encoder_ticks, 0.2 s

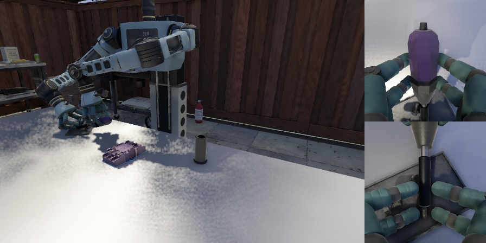R joints 32 40 -47 87 90 -74 12, 443 -113 12, -14 65 -75, 98 22 0, 14, tips 19 -15 109, 19 15 109, -19 16 108, -19 -15 108. L joints 79 2 -101 78 81 -93 -91, 420 -4 52, -6 27 -96, 98 20 0, 27, tips 19 20 130, 19 -23 131, -19 -23 131, -19 20 130. Torso joints 668. Base. Camera 998 734 375, -82 -47 -34, -50 87 1
2413,2504,1512,3039,3076,1203,2179,14,19,-15,109,19,15,109,-19,16,108,-19,-15,108,2945,2074,903,2932,2969,993,1014,27,19,20,130,19,-23,131,-19,-23,131,-19,20,130,668,0,0,2048

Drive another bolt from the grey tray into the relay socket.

2413,2505,1514,3037,3079,1201,2176,14,19,-15,109,19,15,109,-19,19,111,-19,-19,111,2946,2075,904,2933,2970,993,1014,12,19,-5,118,19,17,109,-19,16,109,-19,-17,109,668,0,0,2048
